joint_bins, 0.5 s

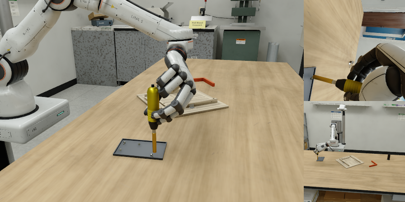R joints -10 40 76 -92 100 20, 675 -121 897, -51 -61 -60, 77 -64 1, 25, tips 22 43 176, 33 91 177, 9 89 178, -14 61 80, -31 59 72. Torso joints 380. Base. Camera 858 -742 1167, -28 90 -34, 96 29 -1

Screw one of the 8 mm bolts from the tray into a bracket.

128 127 127 128 130 126 20 128 128 128 128 128 128 128 128 128 128 128 128 128 128 128 128 128 128 128
